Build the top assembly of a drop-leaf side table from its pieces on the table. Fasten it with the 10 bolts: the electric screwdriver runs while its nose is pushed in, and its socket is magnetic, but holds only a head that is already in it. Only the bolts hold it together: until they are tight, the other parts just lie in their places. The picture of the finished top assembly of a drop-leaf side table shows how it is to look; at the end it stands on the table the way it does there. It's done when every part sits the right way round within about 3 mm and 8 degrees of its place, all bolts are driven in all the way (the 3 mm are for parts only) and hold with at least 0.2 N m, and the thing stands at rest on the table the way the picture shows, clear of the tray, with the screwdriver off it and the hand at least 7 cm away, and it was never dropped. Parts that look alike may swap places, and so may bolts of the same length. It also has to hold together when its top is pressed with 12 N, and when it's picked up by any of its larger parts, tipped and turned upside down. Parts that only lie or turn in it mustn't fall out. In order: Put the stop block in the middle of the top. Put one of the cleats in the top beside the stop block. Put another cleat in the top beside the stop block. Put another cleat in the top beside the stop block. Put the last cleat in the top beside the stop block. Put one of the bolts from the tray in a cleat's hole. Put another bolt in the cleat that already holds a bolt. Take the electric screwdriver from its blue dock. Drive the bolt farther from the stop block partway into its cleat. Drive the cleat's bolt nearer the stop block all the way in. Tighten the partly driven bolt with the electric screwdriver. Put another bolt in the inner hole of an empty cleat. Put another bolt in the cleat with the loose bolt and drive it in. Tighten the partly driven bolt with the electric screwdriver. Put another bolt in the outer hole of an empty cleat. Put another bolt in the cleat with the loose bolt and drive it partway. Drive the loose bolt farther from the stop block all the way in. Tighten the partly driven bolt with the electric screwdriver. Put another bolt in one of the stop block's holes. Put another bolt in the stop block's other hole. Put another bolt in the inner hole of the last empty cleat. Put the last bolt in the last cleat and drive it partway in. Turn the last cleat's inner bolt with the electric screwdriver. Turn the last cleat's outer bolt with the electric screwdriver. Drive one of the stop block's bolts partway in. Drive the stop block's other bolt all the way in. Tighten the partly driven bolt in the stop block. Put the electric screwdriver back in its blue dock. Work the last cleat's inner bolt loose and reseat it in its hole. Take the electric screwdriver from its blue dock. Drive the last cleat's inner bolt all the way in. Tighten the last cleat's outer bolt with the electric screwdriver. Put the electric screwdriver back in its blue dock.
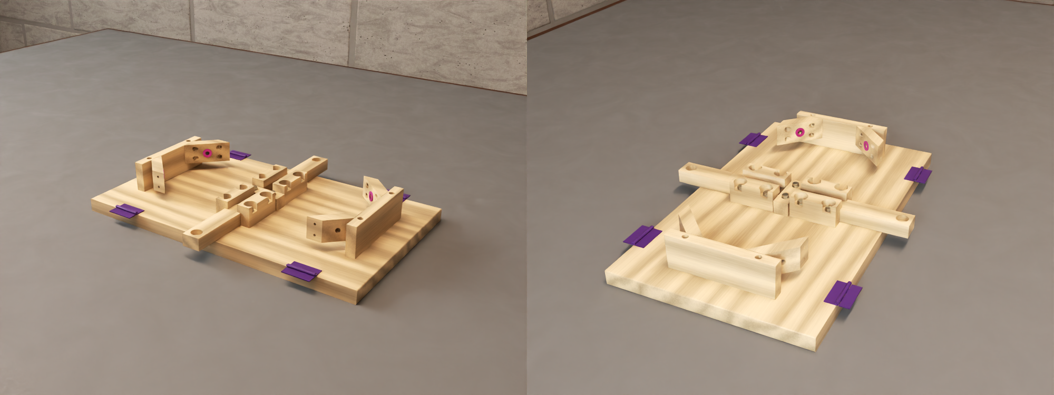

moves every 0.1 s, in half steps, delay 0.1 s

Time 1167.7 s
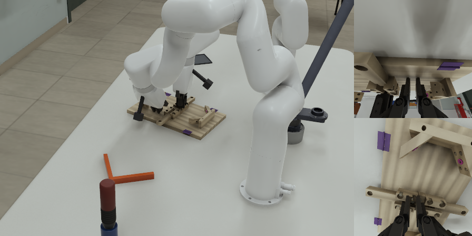C531 R513712633500600501467501405011e584588676 L491716629524583550412497547011e536596550

hold
hold
hold
hold
hold
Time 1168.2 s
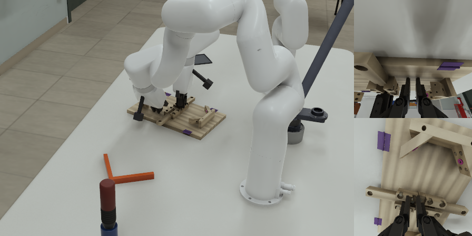C531 R513712633500600501467501405011e584588676 L491716629524583550412497547011e536596550

hold
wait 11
R500502500500500500489
hold
hold
hold
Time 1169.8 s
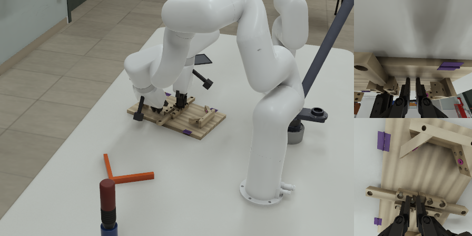C531 R513712633500600501467501405008e584588676 L491716629524583550412497547011e536596550

R500502500
hold
hold
hold
hold
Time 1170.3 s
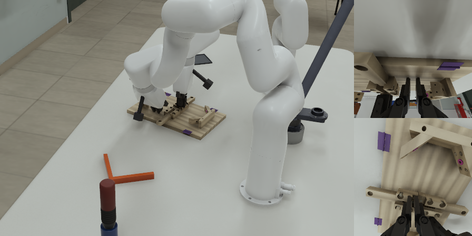C531 R513712633500600501467501405005e584588676 L491716629524583550412497547011e536596550

hold
hold
hold
hold
hold
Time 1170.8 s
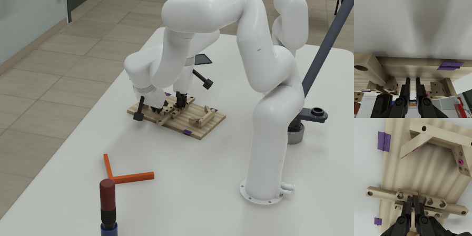C531 R513712633500600501467501405005e584588676 L491716629524583550412497547011e536596550

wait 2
R500500500
hold
R498498501
R497498499498500501500
R498496501496500501500
R498496501495500504500
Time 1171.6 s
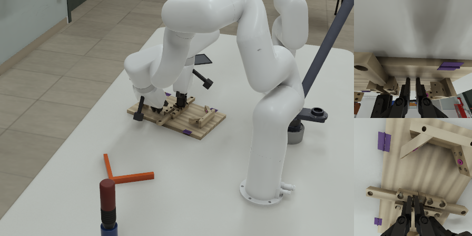C531 R513712633500600500467500405005e584588676 L491716629524583550412497547011e536596550

hold
R498498501497500503500
R498496501497500503500
R498496501497500503500
R498496501497500503500
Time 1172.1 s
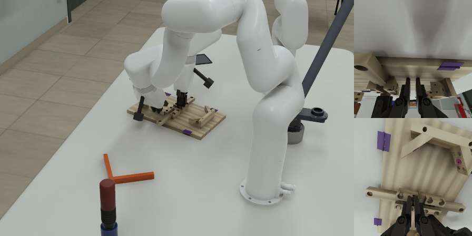C531 R513712634498600497467496406005e586587677 L491716629524583550412497547011e536596550

R498498501497498503500
R497498499497498503500
R499496498496500501500
R499494498497500503500
R499494498497500503500
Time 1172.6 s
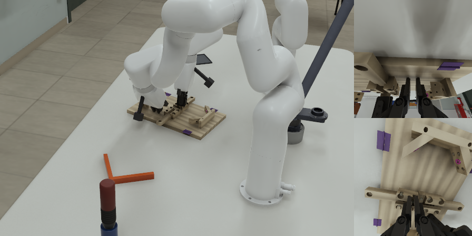C531 R513711634496600494468493406005e587587677 L491716629524583550412497547011e536596550

hold
hold
hold
hold
hold
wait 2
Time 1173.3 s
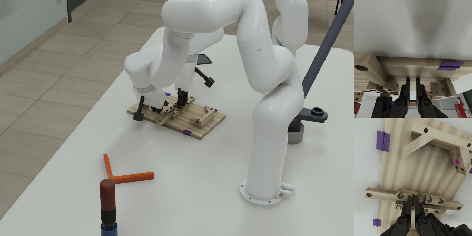C531 R514711634495600494468493406005e588587677 L491716629524583550412497547011e536596550

hold
R499494496
R501494496
R503494495
R503496495
R503496495
